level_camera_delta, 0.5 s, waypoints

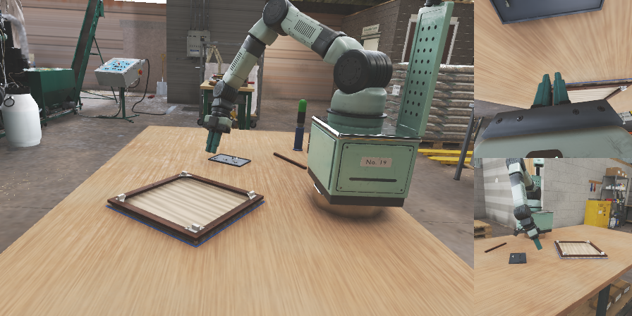R -78 324 1155, -19 90 -39, 90 0 -43, 10. Camera 396, 2 29 96, 100 -5 0

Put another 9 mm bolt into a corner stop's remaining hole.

R579501623442481522510
